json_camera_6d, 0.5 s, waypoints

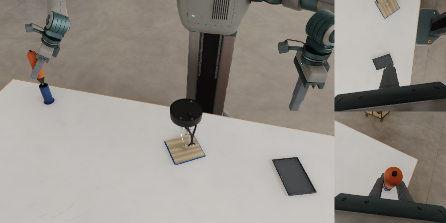R -552 -162 1215, -57 64 52, -10 -68 73, 36. L 389 -17 890, 0 73 68, 8 -68 73, 0. Base. Camera 1626, -1 -73 -68
{"right": {"position": [-0.552, -0.162, 1.215], "rotation": [-0.819, -0.360, -0.448, -0.100, -0.678, 0.728], "gripper": 0.036}, "left": {"position": [0.389, -0.017, 0.890], "rotation": [-0.997, -0.053, 0.060, 0.080, -0.683, 0.726], "gripper": 0.000}, "base": [0.000, 0.000, 0.000]}

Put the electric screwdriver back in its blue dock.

{"right": {"position": [-0.551, -0.143, 1.233], "rotation": [-0.820, -0.358, -0.447, -0.102, -0.677, 0.729], "gripper": 0.026}, "left": {"position": [0.390, -0.017, 0.890], "rotation": [-0.997, -0.054, 0.060, 0.080, -0.683, 0.726], "gripper": 0.000}, "base": [0.000, 0.000, 0.000]}
